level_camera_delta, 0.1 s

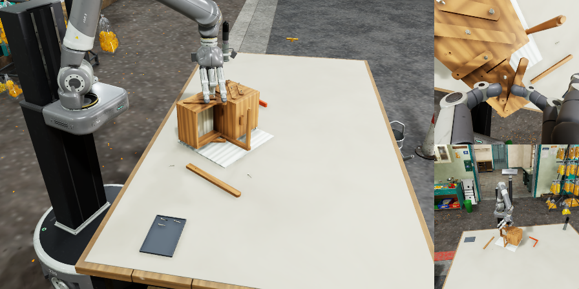R -27 645 1339, 2 99 -14, 16 -14 -98, 16, tips 0 -21 158, 30 125 157, 0 18 160, -30 125 157. Base. Camera 855, 0 55 84, 100 0 0

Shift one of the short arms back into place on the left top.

R500503500500500500501t500500500i500500500m500500501r500500500 B500500500
